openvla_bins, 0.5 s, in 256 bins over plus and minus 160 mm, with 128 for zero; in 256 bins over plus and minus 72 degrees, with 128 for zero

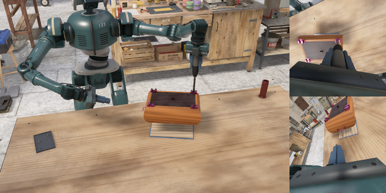R -194 23 1504, 88 21 42, 12 76 -64, 2. L 260 -155 1466, 2 85 52, 93 18 -32, 32. Base. Camera 994, -3 -85 -53

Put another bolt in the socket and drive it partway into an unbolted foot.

190 87 131 109 140 95 0 128 128 128 128 128 128 0 128 128 128
